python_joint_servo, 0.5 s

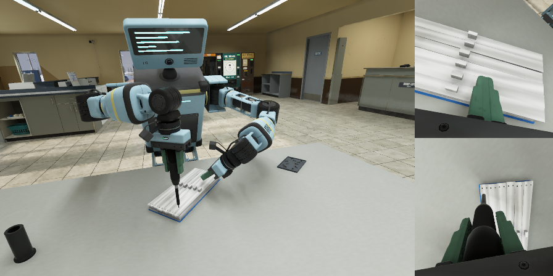R joints 125 11 -87 66 -87 95 91, 603 -53 189, 0 1 -100, -59 -81 -1, 34. L joints 108 32 -95 81 -47 74 -93, 473 70 67, -49 -59 -64, -77 64 0, 0. Torso joints 367. Base. Camera 1173 -84 474, -92 23 -32, 25 97 -4
right.servo_j([2.177, 0.200, -1.521, 1.155, -1.519, 1.652, 1.587])
right.gripper.move(0.034)
left.servo_j([1.880, 0.560, -1.654, 1.416, -0.826, 1.293, -1.626])
left.gripper.move(0.000)
torso.move(0.367)
base.move(0.000, 0.000, 0.000)

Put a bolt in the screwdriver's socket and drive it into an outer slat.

right.servo_j([2.175, 0.200, -1.524, 1.152, -1.528, 1.642, 1.584])
right.gripper.move(0.000)
left.servo_j([1.926, 0.574, -1.723, 1.463, -0.871, 1.238, -1.607])
torso.move(0.362)
